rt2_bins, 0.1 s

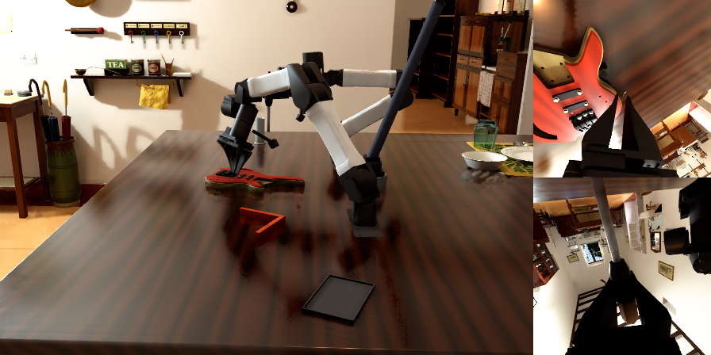R 332 -260 1003, 94 34 -8, -35 94 -3, 27. L 412 58 827, 36 23 -91, 60 69 41, 14. Camera 263 1599 1262, 4 -96 -28, -100 -4 1

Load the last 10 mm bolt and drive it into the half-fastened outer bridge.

0 128 128 128 128 128 128 197 131 128 127 116 129 155 209
